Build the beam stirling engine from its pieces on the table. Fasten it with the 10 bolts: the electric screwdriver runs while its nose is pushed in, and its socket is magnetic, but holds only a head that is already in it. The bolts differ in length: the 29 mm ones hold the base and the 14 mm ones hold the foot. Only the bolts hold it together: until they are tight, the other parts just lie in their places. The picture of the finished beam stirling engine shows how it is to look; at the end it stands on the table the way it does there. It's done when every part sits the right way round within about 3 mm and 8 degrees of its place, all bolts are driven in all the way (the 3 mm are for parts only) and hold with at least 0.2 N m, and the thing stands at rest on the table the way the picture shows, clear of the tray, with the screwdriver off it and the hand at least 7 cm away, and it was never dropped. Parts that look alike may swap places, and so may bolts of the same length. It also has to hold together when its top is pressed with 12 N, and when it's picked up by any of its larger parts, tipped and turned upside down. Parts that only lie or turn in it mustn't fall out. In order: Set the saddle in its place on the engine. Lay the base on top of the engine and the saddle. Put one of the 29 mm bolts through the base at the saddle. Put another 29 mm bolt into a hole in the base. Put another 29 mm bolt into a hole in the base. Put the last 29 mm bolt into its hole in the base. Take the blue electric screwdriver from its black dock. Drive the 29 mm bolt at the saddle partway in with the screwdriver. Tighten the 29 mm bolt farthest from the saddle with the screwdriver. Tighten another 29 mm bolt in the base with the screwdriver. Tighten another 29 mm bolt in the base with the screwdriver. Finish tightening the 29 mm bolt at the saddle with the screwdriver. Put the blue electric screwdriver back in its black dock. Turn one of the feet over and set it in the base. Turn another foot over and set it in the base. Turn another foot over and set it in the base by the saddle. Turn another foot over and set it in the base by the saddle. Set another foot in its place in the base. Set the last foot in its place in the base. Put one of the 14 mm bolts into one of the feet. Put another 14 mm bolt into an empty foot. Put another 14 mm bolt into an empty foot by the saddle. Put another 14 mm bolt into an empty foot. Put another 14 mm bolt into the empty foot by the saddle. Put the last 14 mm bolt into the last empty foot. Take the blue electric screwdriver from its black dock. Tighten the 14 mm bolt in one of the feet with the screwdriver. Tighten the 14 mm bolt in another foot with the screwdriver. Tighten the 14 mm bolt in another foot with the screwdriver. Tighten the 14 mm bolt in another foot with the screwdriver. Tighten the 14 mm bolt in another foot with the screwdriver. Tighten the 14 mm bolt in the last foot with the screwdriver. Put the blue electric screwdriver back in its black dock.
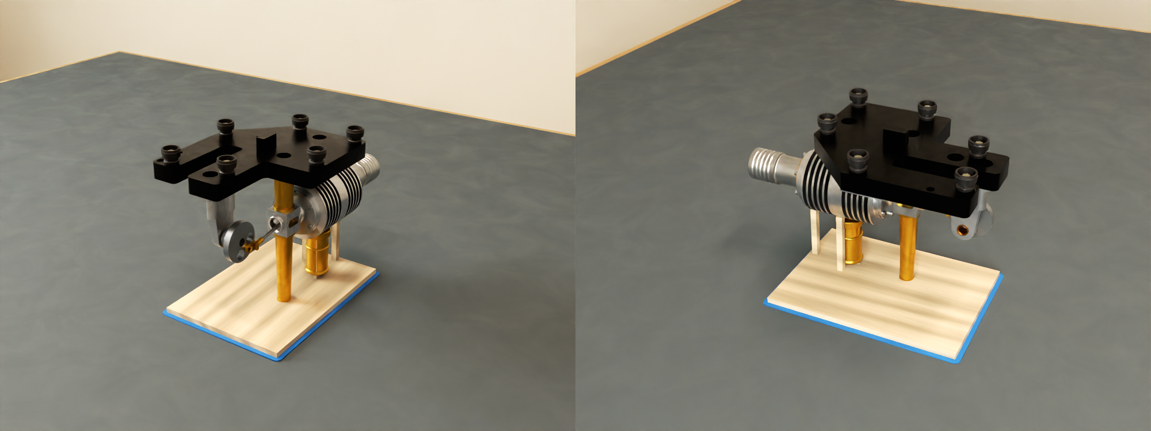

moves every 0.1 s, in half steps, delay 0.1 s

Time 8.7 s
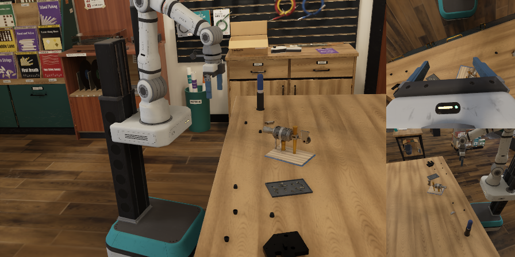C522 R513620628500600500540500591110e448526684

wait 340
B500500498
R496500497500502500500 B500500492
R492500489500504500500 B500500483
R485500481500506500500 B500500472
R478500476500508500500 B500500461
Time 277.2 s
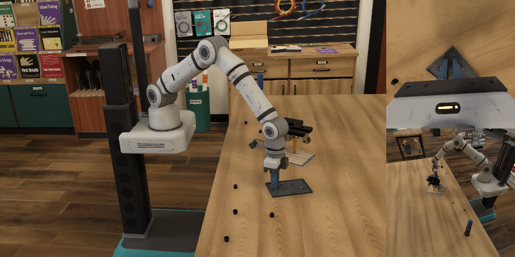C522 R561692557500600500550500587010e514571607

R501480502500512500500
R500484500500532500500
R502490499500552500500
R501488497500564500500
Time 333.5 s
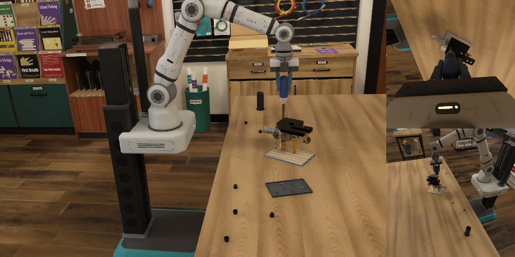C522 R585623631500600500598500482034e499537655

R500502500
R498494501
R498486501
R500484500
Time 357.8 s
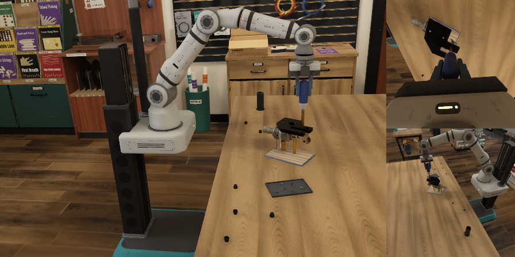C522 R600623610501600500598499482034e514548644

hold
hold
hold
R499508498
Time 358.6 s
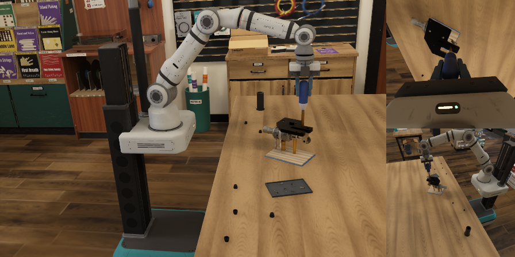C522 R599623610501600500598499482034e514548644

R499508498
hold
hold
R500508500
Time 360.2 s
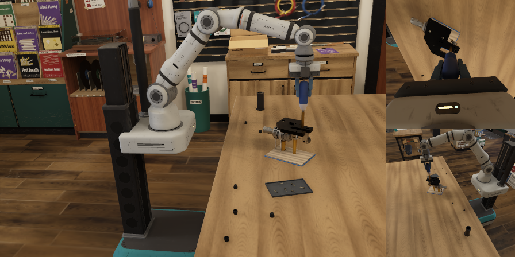C522 R600624610501600500598499482034e514549644

hold
R500508500
hold
R500508500
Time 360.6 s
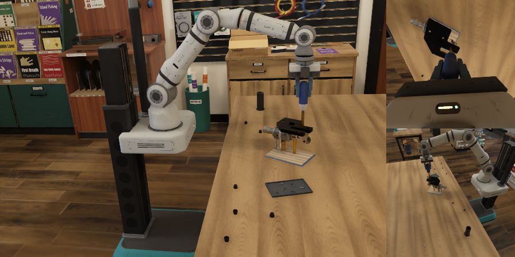C522 R599624610501600500598499482034e514549643

hold
hold
hold
hold
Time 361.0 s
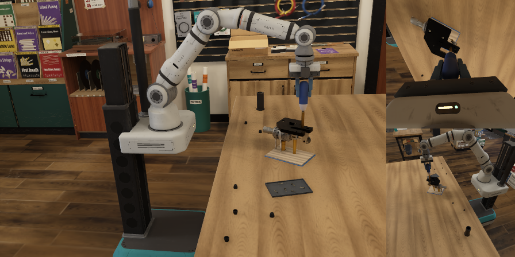C522 R600624610501600500598499482034e514549644

hold
hold
hold
hold
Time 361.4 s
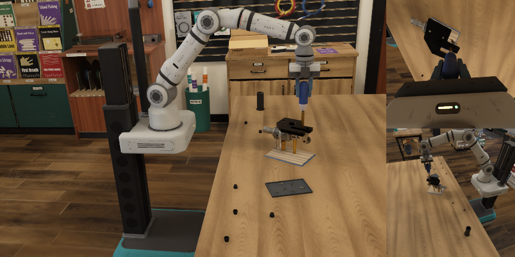C522 R600624610501600500598499482034e514549644

hold
hold
hold
R500502500
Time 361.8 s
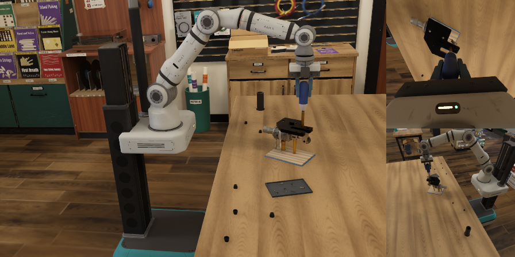C522 R600624610501600500598499482034e514549644

R500494500
R500486500
R500480500
R497470504
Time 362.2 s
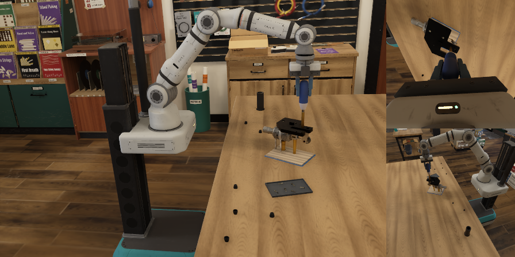C522 R600623610500600500598500482034e514549644

R492468511
R489478526
R483490545
R481496553
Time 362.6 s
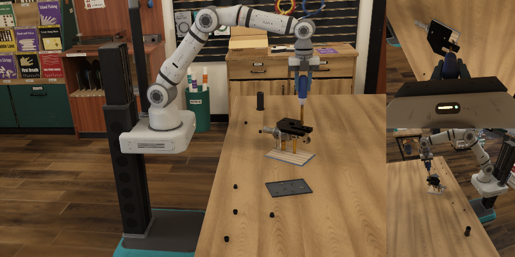C522 R599618613500600500598500482034e512547645

R483500545
R490506528
R496512514
R497508504
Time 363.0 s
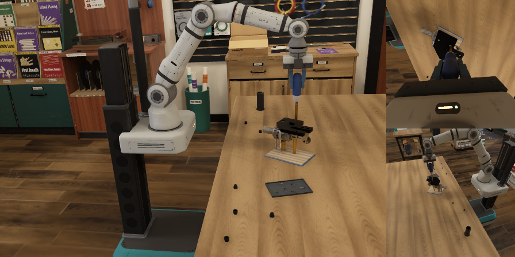C522 R595618622500600500598500482034e508543650

R498502501
hold
R500498500
hold
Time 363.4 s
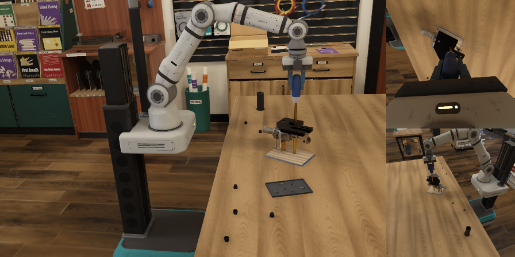C522 R595620622500600500598500482034e508543650

hold
hold
hold
hold
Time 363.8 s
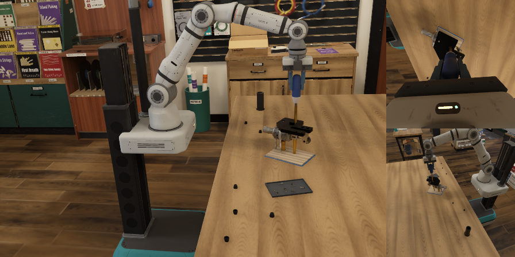C522 R595620622500600500598500482034e508543650

hold
hold
hold
hold
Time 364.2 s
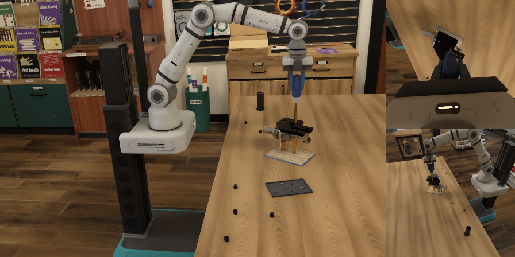C522 R595620622500600500598500482034e508543650

hold
hold
hold
hold
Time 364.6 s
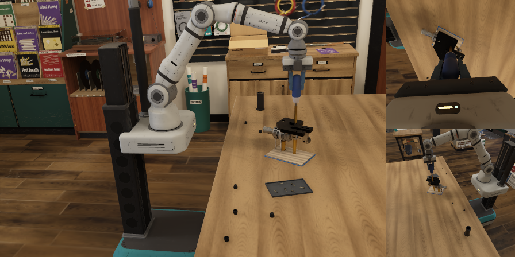C522 R595620622500600500598500482034e508543650

hold
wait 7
R498498501
hold
R498498501
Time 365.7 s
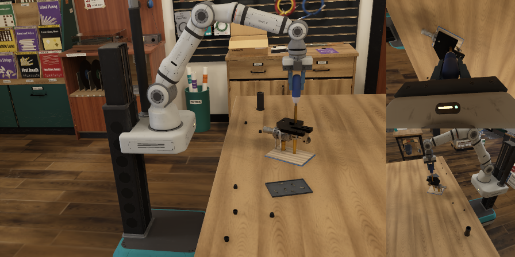C522 R595620622500600500598500482034e508543650

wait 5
R500502500
R500506500
R498506501
R498502501
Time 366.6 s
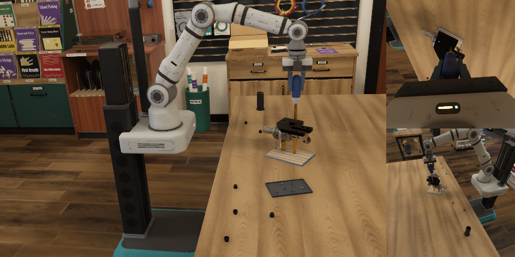C522 R595621622500600500598500482034e508543650

R500504500
R500504500
R500506500
hold
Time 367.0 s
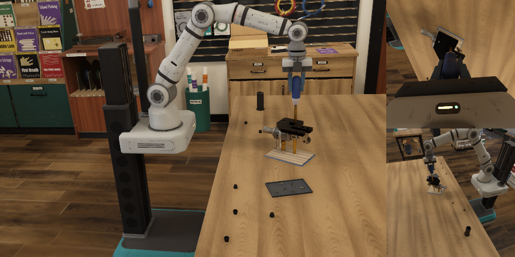C522 R595621622500600500598500482034e509543650

R500506500
R500508500
hold
hold
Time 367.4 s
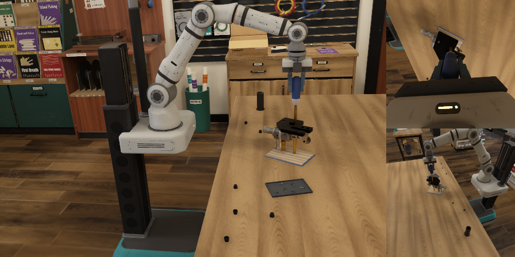C522 R595622622500600500598500482034e509543650

hold
R500508500
hold
hold
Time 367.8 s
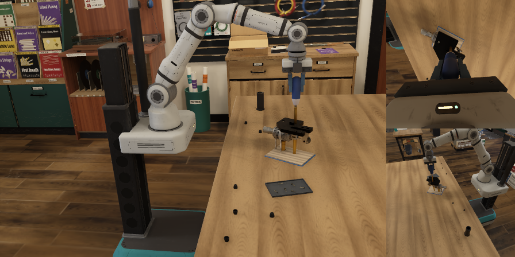C522 R595622622500600500598500482034e509543650

R500508500
hold
hold
hold
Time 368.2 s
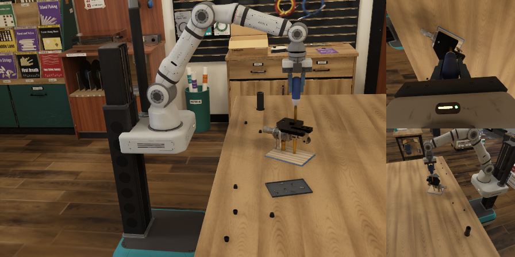C522 R595622622500600500598500482034e509543650

R500508500
hold
hold
hold
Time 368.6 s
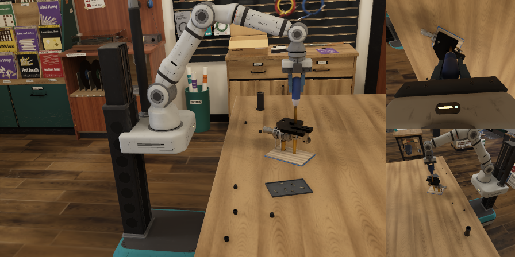C522 R595622622500600500598500482034e509543650

hold
hold
hold
hold
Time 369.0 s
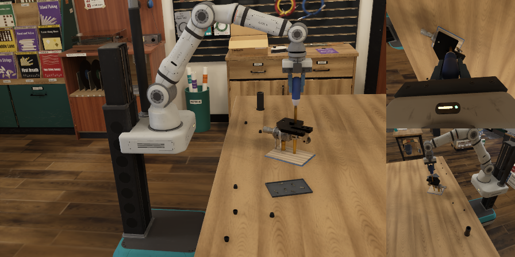C522 R595622622500600500598500482034e509543650

R500508500
hold
hold
R500508500
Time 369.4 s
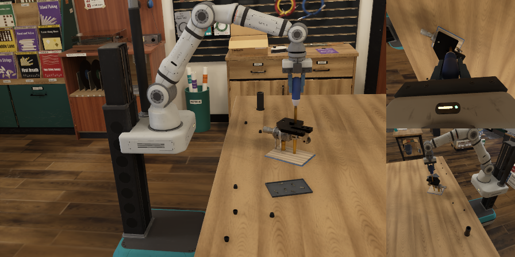C522 R595623622500600500598500482034e509543650

hold
hold
R500508500
hold
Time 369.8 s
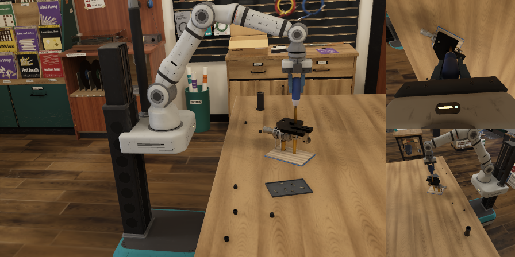C522 R595623622500600500598500482034e509543650

hold
R500508500
hold
hold
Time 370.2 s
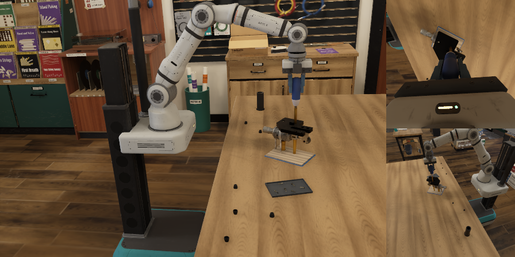C522 R595623622500600500598500482034e509543650

R500508500
hold
hold
hold
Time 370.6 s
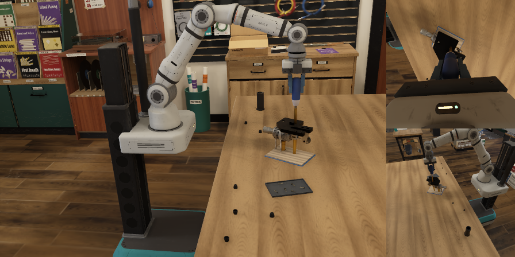C522 R595623622500600500598500482034e509543650

R500508500
hold
hold
hold
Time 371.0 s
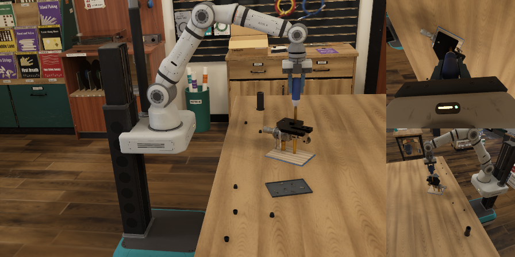C522 R595623622500600500598500482034e509543650

R500508500
hold
hold
R500508500
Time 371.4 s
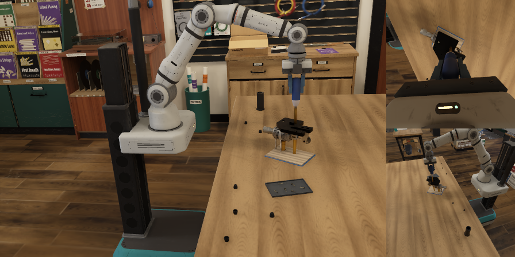C522 R595623622500600500598500482034e509543650

hold
hold
R500508500
hold
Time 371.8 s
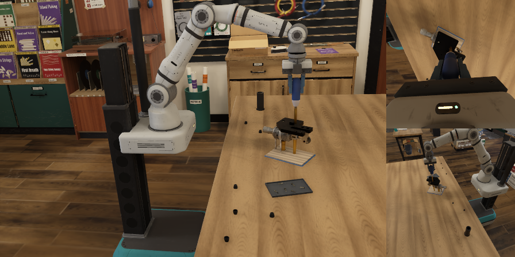C522 R595623622500600500598500482034e509543650

R500510500
hold
R500508500
hold
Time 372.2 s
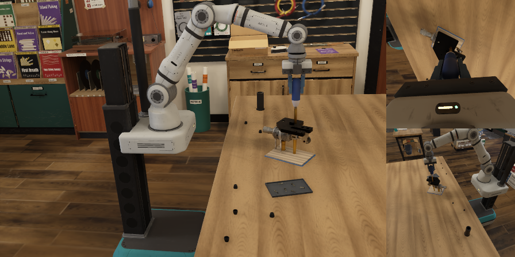C522 R595624622500600500598500482034e509543650

hold
R500508500
hold
hold
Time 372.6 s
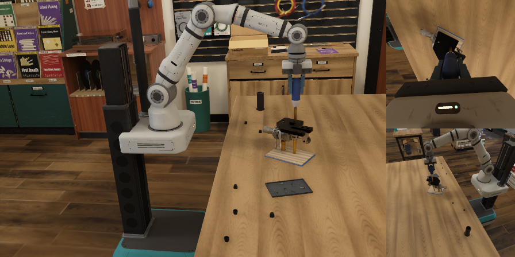C522 R595624622500600500598500482034e509543650

R500508500
hold
R500510500
R500508500
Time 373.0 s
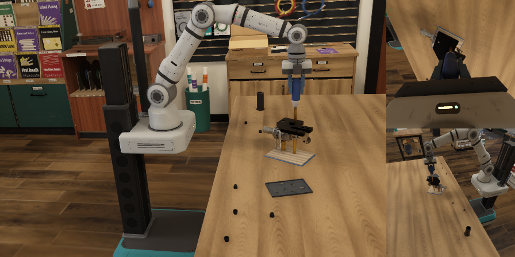C522 R595624622500600500598500482034e509543650

hold
R500508500
hold
hold
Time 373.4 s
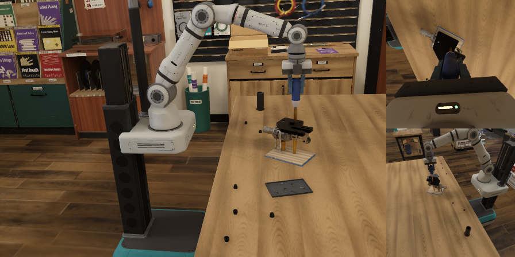C522 R595624622501600500598500482034e509543650

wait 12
R500500500
R499490498
R499482498
R498478501
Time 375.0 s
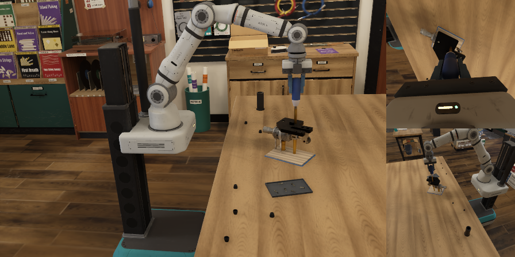C522 R595623622500600500598500482034e509543650

R493470504
R488472511
R476480522
R461492537
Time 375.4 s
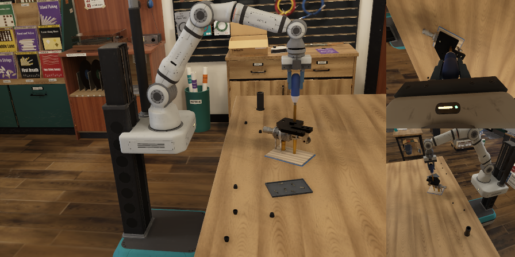C522 R594618623500600500598500482034e507542650

R455498540
R461502534
R476506519
R489510508
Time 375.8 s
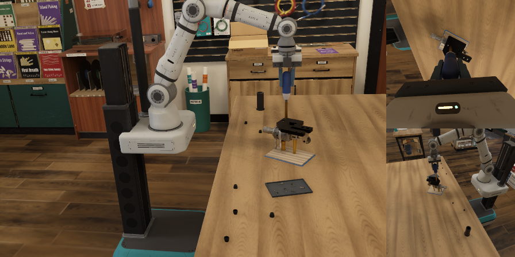C522 R586618630500600500598500482034e499537654

R496508502
hold
hold
hold
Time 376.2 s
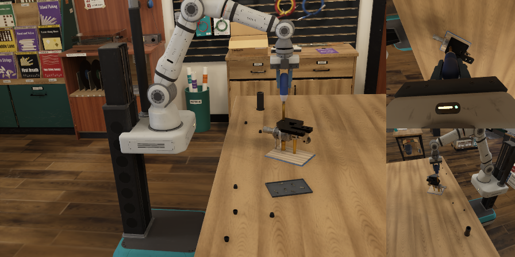C522 R585620631500600500598500482034e498536655

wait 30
R498498501
R499500503
R499500503
R498500501
hold
hold
hold
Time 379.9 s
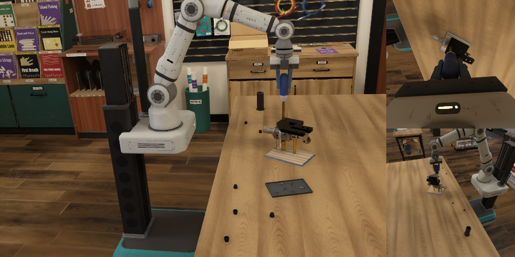C522 R585620631500600500598500482034e498536655

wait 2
R500502500
R500504500
R498506501
R498502501
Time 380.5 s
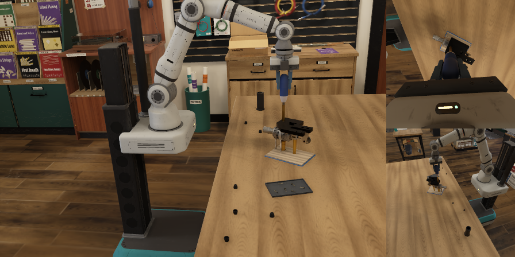C522 R585621631500600500598500482034e498537655

R498502501
R500504500
R500506500
hold
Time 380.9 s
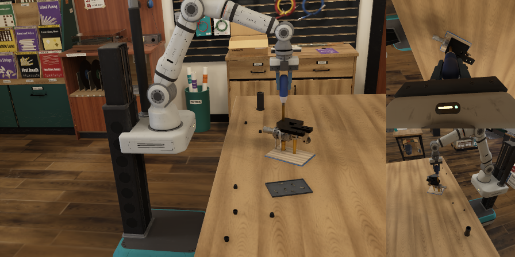C522 R585622631500600500598500482034e498536655

R500506500
R500506500
R500508500
hold
hold
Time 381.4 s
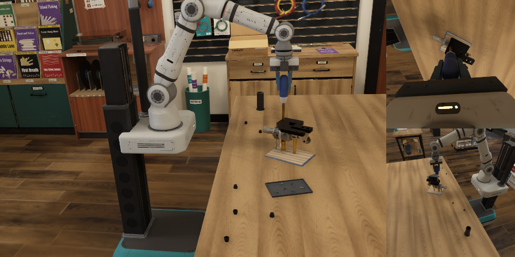C522 R585622631500600500598500482034e499537655

R500504500
R500506500
R500508500
hold
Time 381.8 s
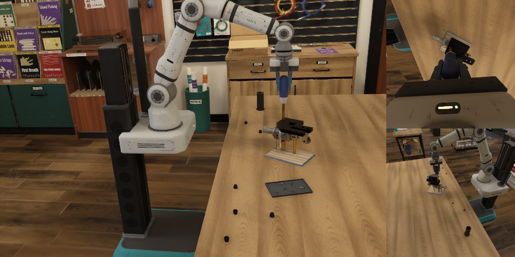C522 R585622631500600500598500482034e499537655

hold
hold
R500508500
hold
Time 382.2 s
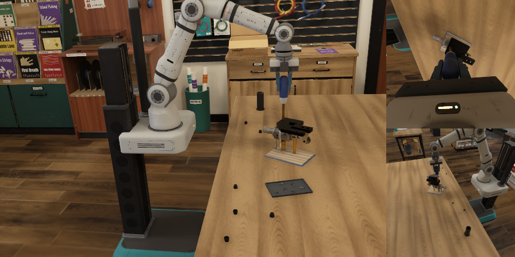C522 R585623631500600500598500482034e499537655

hold
hold
hold
hold
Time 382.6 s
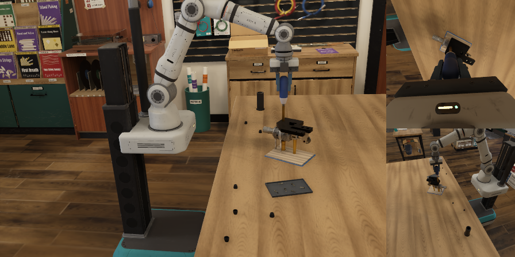C522 R585623631500600500598500482034e499537655

hold
hold
hold
hold
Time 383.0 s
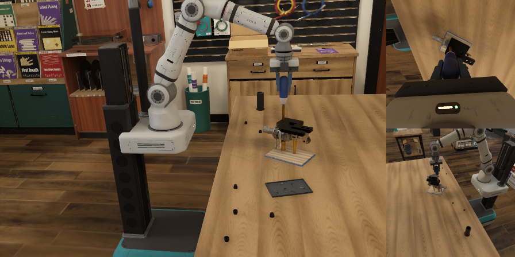C522 R585623631500600500598500482034e499537655

hold
hold
R500508500
hold
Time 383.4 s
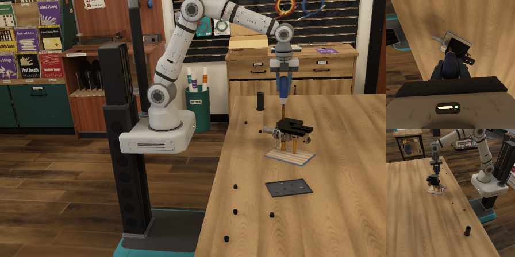C522 R585623631500600500598500482034e499537655

hold
hold
R500508500
hold
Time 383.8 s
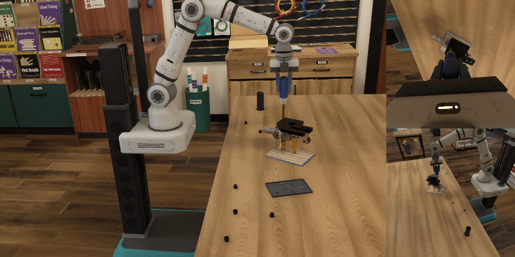C522 R585623631500600500598500482034e499537655

hold
hold
hold
R500508500
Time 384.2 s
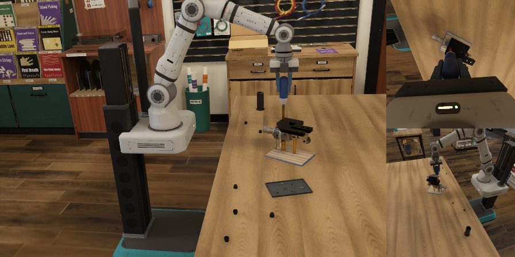C522 R585623631500600500598500482034e499537655

hold
hold
R500508500
hold
